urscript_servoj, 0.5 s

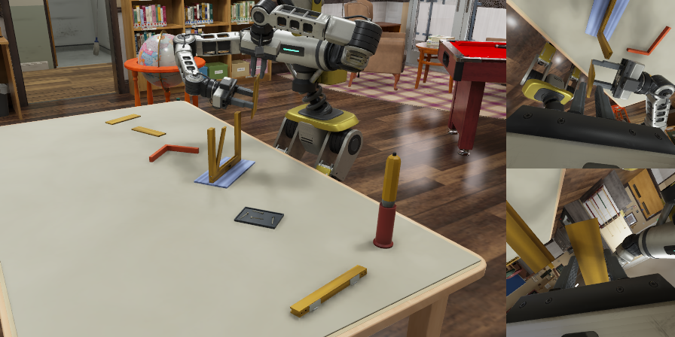R joints 88 37 -107 101 -7 56 99, 326 29 214, -52 83 -19, -82 -43 38, 47. L joints 113 41 -89 107 -48 86 -81, 346 76 314, -23 -35 -91, 53 -83 19, 18. Torso joints 359. Base. Camera 1366 1156 613, -63 -68 -39, -73 68 0
servoj([1.5428, 0.6412, -1.8590, 1.7584, -0.1137, 0.9797, 1.7358]) # right
rq_move(145) # right
servoj([1.9742, 0.7175, -1.5570, 1.8589, -0.8419, 1.4967, -1.4154]) # left
rq_move(214) # left
set_torso([0.359])
set_base([0.000, 0.000, 0.0000])

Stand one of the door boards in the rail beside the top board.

rq_move(168) # right
servoj([1.9278, 0.7068, -1.5773, 1.9143, -0.8941, 1.4251, -1.3879]) # left
set_base([0.000, 0.000, -0.0002])
